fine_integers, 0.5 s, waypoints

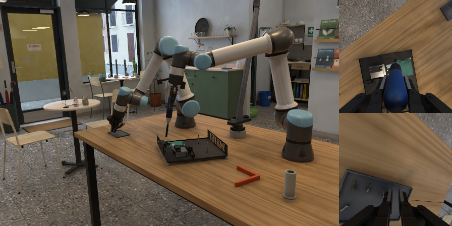R 535 -599 42, 16 -36 -92, 34 -86 40, 12. L 456 -80 274, 15 -15 -98, -61 -79 3, 32. Camera 1422 1109 567, -61 -76 -22, -78 63 -3
53507,-59866,4197,26939,5144,1264,1200,45622,-7991,27443,28713,-9681,2862,3234

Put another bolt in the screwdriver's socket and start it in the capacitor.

53536,-59813,3473,26595,5360,1205,1200,41063,-20962,27574,25526,-8628,7982,0
